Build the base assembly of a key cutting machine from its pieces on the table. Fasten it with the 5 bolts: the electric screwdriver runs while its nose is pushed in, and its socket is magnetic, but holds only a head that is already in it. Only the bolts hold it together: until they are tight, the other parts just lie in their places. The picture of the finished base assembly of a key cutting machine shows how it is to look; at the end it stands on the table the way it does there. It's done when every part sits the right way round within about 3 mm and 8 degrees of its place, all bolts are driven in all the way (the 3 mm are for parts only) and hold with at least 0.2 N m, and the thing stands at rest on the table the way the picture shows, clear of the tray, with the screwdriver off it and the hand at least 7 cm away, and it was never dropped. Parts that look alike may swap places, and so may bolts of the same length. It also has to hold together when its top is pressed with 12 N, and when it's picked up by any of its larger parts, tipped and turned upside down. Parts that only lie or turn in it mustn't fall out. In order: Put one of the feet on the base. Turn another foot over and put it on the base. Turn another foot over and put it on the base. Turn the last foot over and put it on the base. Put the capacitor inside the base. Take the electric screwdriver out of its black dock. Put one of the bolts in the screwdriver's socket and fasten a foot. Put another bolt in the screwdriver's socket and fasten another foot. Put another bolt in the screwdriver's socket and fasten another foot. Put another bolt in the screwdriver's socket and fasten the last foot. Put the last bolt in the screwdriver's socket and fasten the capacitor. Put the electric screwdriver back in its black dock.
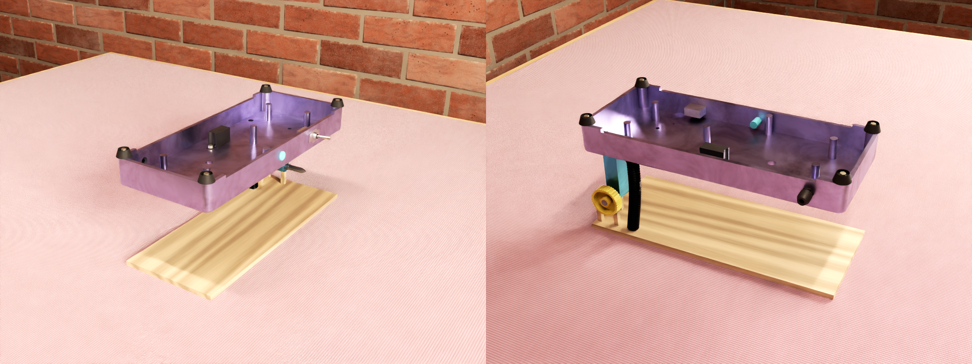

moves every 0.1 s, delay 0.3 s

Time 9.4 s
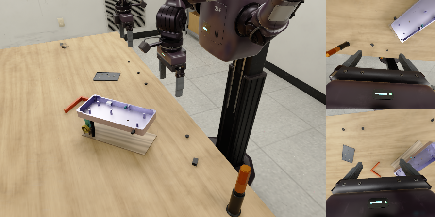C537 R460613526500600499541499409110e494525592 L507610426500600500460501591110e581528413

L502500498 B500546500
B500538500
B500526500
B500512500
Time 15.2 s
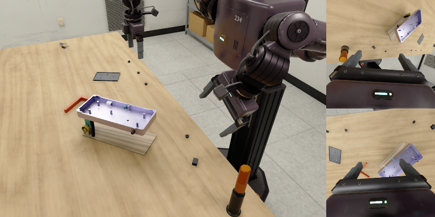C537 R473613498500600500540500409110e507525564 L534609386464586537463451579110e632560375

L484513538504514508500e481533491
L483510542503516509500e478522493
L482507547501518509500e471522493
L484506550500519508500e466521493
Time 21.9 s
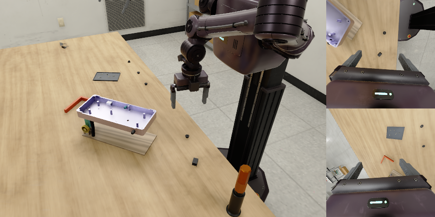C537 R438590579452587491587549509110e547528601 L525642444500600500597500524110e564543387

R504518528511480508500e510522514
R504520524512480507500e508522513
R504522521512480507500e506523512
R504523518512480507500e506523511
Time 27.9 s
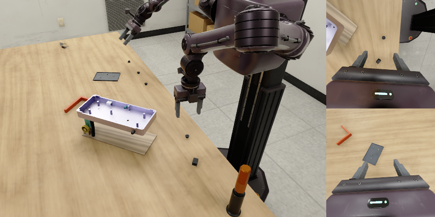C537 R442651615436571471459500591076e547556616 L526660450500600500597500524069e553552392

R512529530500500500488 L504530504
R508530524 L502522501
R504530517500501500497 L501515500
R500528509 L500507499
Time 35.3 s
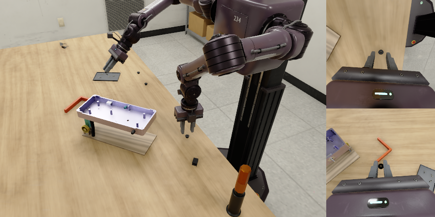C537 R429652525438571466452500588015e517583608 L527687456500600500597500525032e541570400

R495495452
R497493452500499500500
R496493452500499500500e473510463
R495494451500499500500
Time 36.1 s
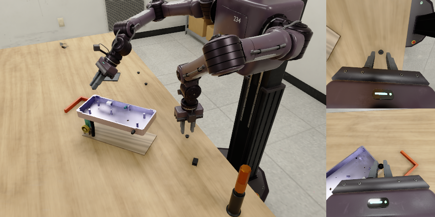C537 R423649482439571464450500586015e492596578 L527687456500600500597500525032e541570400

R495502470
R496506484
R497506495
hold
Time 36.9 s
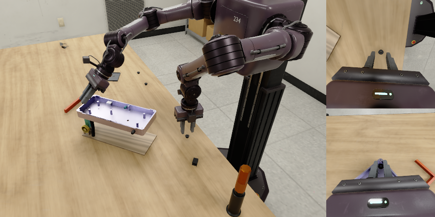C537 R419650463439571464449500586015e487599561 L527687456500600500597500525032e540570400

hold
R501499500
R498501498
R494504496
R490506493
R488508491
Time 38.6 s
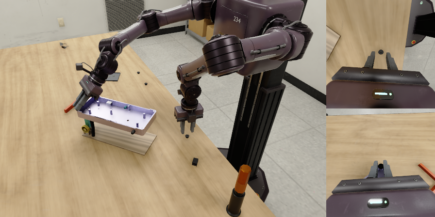C537 R412655458439571464449500586015e486600554 L527687456500600500597500525032e540570400

R502504501
R502506501
hold
R501500500
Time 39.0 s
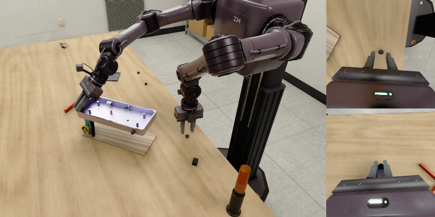C537 R412656458439570464449500586015e486600554 L527687456500600500597500525032e540570400

hold
hold
hold
hold
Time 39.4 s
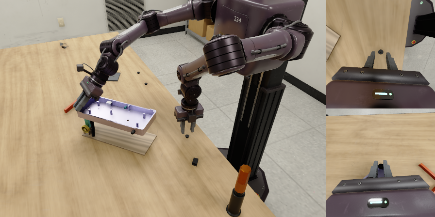C537 R412656458439570464449500586015e486600554 L527687456500600500597500525032e540570400

hold
R502500501500500500514
R502500501500500499510
hold
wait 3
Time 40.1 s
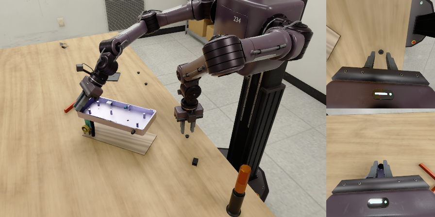C537 R412656458439571464449500586015e486600554 L527687456500600500597500525032e541570400

hold
hold
hold
hold
hold
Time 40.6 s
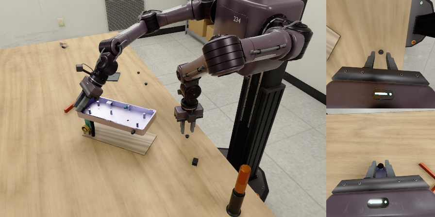C537 R413657459440571464449500586025e486600554 L527687456500600500597500525032e540570400

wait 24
L501499500500500500503
R503495501 L501502499
R504489502 L502507499500500500496e501510496
R505485503e499496502 L503510499
R507484502 L504511499500500500492
R506489502 L503510499
R502492500500500501500 L500507500
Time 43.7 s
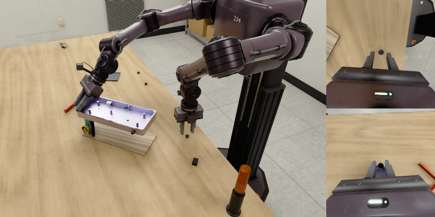C537 R413653459440571464449500586025e486598556 L527689456500600500597500525035e541574399

L501506500e501508498
Re500500497
R501499500
L501500500500500500473
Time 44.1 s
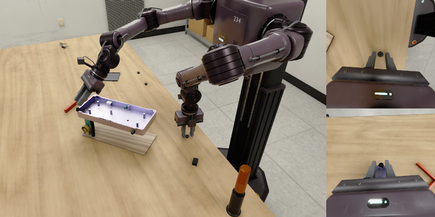C537 R415650460439571464449500586025e486598557 L528693456500600500597500525027e541577400

L500498500
R502499500
hold
hold
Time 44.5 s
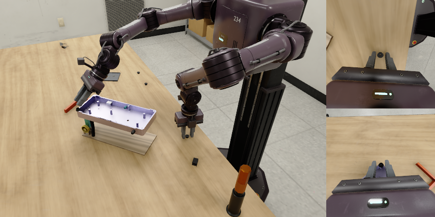C537 R415650460439571464449500586025e486598556 L528694456500600500597500525027e541579399

hold
hold
hold
hold
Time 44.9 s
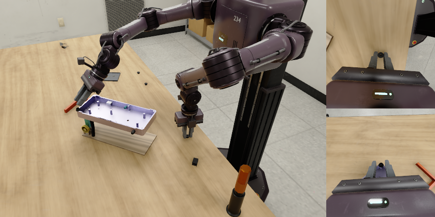C537 R415650460439571464449500586025e486598556 L528693456500600500597500525017e541578399

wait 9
R505499501499499499500 L501496500
R511498501496499497500 L501489499500501501500
R523497503492499494504 L499482500502507504500
R536495506488498490500 L498478503505517509500e511480487
R546493507485497487500 L496479505507526515500
R550492508483497486500 L494483506508532519500e532498466
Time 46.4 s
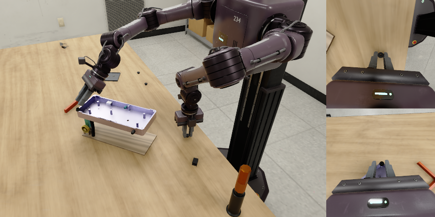C537 R418650460442571460448506585025e487599561 L528690456499600500597501522017e543575397

R551493508483497486503e517506538 L494487505508534521500
R550492508482497486500 L494488504506533523500
R549493509483496485500 L494487505504532525500e536500475
R547492509483496486500 L494486506502531526500
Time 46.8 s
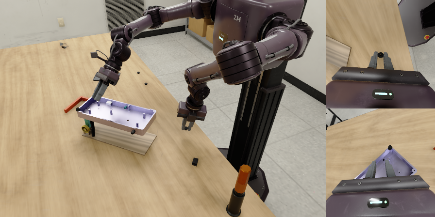C537 R435648463455570444448531580029e492600573 L525683458482597513597520488017e550571388

R548497509483497486500 L494487506500529528500
R548502509483497486500 L495486505498528530500
R547505508482496486500 L495486504497527531500e534519486
R547509509482496486504e521496521 L495486504495525534500
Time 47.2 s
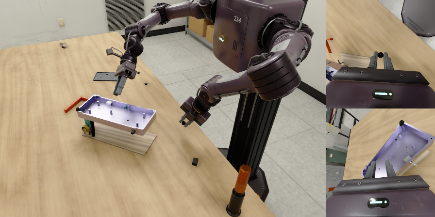C537 R456645467472560425455561565028e502601590 L522677460459585534567553448017e566572376

R547512509482497486500 L495485505494523536500e540534490
R547512509481497486500 L495484504492521538500e540537495
R548515509482497485500 L496485504490518539500e533535499
R546514510482497486500 L496484504489514539500e525532503
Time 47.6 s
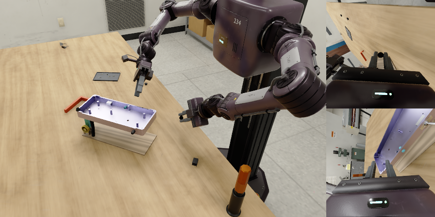C537 R478647471488542410468584544028e513599602 L520671462441563551511569428017e581580370

R545513509482497486500 L496485504489512540500e519530506
R538511501486497488500 L496485504489510539500e511527507
R529508492490498492500 L498486503490507536500
R516504487494499496503 L499490502493504526500
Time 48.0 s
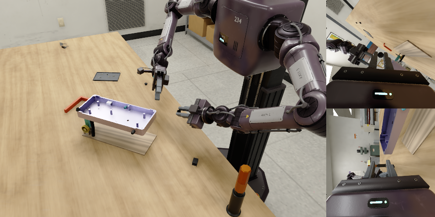C537 R501654475499514401489598514032e520602606 L517663464428528563450542424017e598598369

R506502487 L499493501495502516500
R502500492 L501497502498501507500
R501500498500500500500
R501499501500500500497
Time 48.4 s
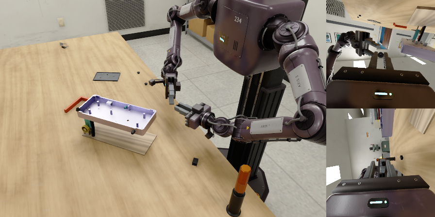C537 R511657472503500400500600500032e521611602 L515657465427502568432503427017e597604372

R501499501
hold
L500499500
hold
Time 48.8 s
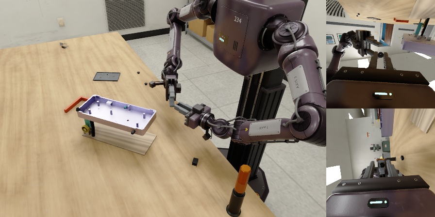C537 R511657470503500400500600500035e521611602 L516657465427500569431500427017e597605372

hold
hold
hold
hold
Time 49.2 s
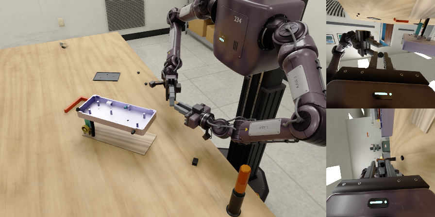C537 R511657470503500400500600500029e521611602 L515657465427500569431500427017e597605372

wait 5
R502500499500500500503
R503501495
R504502491500500500497
R505502491
R505502492500500500492
R505501493
R504500495
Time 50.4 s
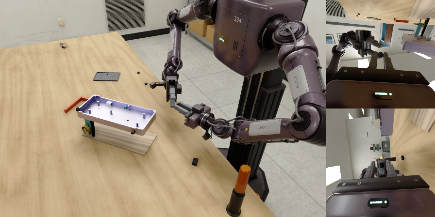C537 R512657468503500400500600500032e521614600 L515657465427500569431500427017e597605372

hold
hold
R501499501500500500475
hold
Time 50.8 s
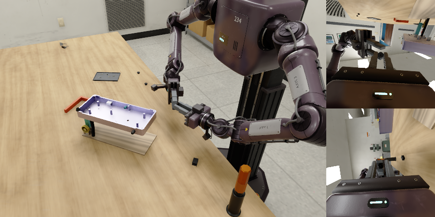C537 R513658465503500400500600500024e521616599 L515657465427500569431500427017e597605372

hold
L501499500
hold
hold
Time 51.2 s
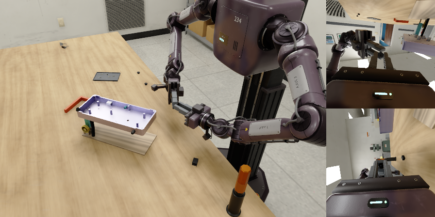C537 R514658465503500400500600500015e521616599 L515657465427500569431501427017e597605372

hold
hold
hold
L501499500500500501514
L501499500500500501509
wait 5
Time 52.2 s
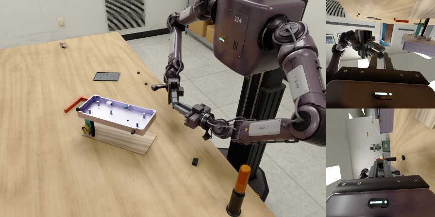C537 R514658465503500400500600500015e521616599 L515657465427500569431500427026e597605372

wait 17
R499500501 L502499499
R495500504500500501500 L506499495500500499500
R489499509502500502500 L509500493503500496504
R478497513508500507500 L507500498514500487500
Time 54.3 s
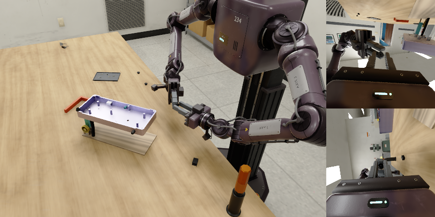C537 R514658465503500400500600500015e521616599 L515657465427500569431500427026e597605372

R466496516513501512500 L504499505525500478503
R459495517516502516500 L497500513531500472500
R457494516518502518500 L492500518533500469500
R457494516520501518500 L490500520534500468500
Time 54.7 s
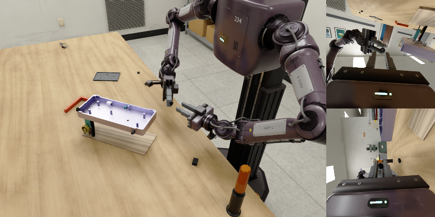C537 R506657469502508400492599508015e520611601 L518657464427500569433521429026e600604371

R456493517520501518500 L490500520534500468500
R455493518519502518500 L490499520534500469500
R455492519519502518500 L490499520532500471500
R455491519520502518500 L487499521525500477504e485514510
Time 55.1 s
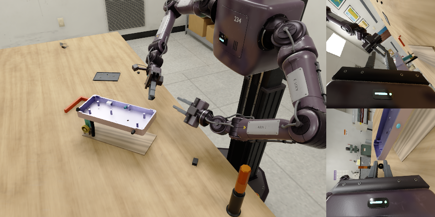C537 R486655477494536407467587536015e517598605 L514657472427500569458579456029e598609373

R454491519520502518500 L485499521516500484500
R454491518519502518500 L486499517508500492500
R454491517519502518500 L491499511503500497500
R453491513520502519500 L496499505501500499504
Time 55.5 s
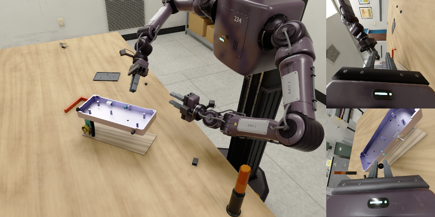C537 R465651485478558422448561560015e515592605 L508657481428499569494600495029e593616378

R454493506520502519500 L500499501500500500497
R459498498518502516500
R467504493514502513500
R479508492508501508500
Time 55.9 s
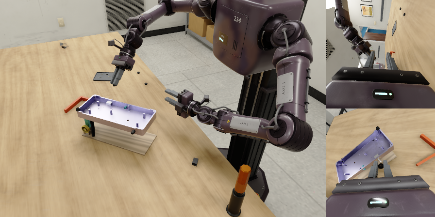C537 R441648493455570445437519575015e507595598 L504657485427500569500600500033e589620381

R491509494
R498506497500500501500
R501502500
hold
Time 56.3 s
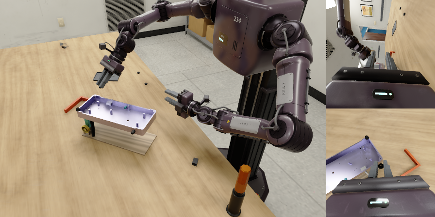C537 R430651490446571455437500577015e501599590 L504657485427500569500600500030e589620381

hold
hold
hold
hold
hold
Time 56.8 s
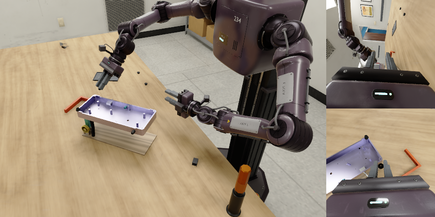C537 R430651490445571455437500577015e501599590 L505657485427500569500600500030e589620381

hold
R498500498
R495501495
R492503491e492502488
R488506488
R490506490
R495506495
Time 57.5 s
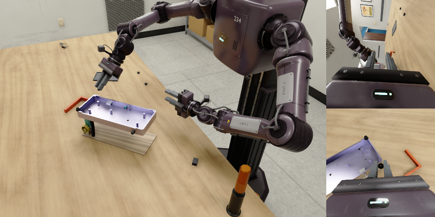C537 R428652488446571455437500577015e499600587 L505657485427500569500600500030e589620381

R498503498
hold
hold
hold
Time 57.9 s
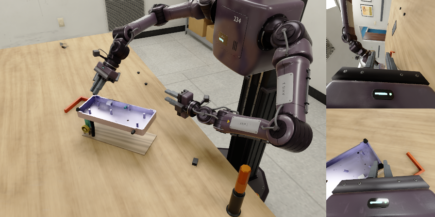C537 R424655485446571455437500577015e497601584 L504657485427500569500600500030e589620381

hold
R501500500
R501502500
R502503500
R502503500
R501503500
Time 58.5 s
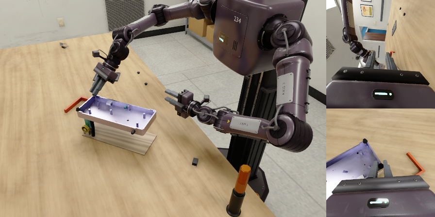C537 R424655485445571455437500578015e497602583 L505657485427500569500600500030e589620381

R501504500
hold
R500500500500500500500
R501500500
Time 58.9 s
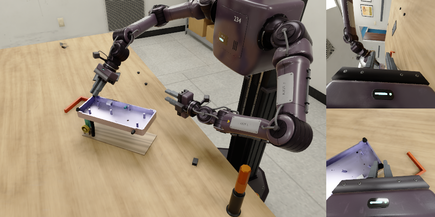C537 R424657485445571455437500578015e498602584 L505657485427500569500600500030e589620381

hold
hold
hold
hold
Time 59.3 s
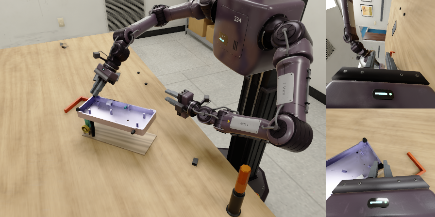C537 R424657485445570455437500578015e498602584 L505657485427500569500600500030e589620381

R501500500501500499514
R501500500501500499509
hold
hold
hold
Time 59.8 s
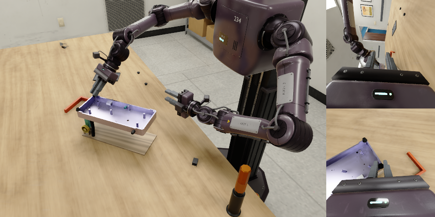C537 R424657485445571456437500578015e498602583 L505657485427500569500600500030e589620381

hold
hold
hold
R501498500500500501506
hold
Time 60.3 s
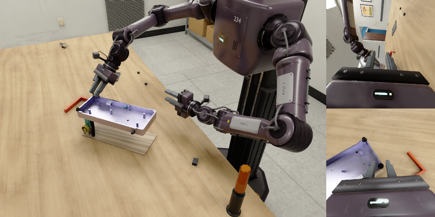C537 R424657485446571456437500578029e497602583 L504657485427500569500600500030e589620381

R501500500500500500500
hold
R501499500
hold
